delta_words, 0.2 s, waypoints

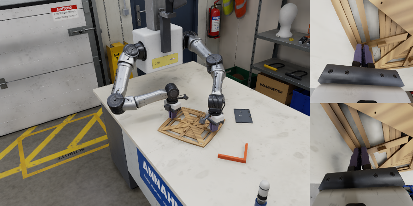R 56 870 1316, 0 100 1, 66 0 -75, 6. L 277 867 1162, 0 100 0, -47 0 88, 5. Base. Camera 896, -3 51 86, 100 6 0

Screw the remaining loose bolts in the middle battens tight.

R right 0 tipaway 0 open 11 L left 1 down 2 cw 29 open 1 B500500500
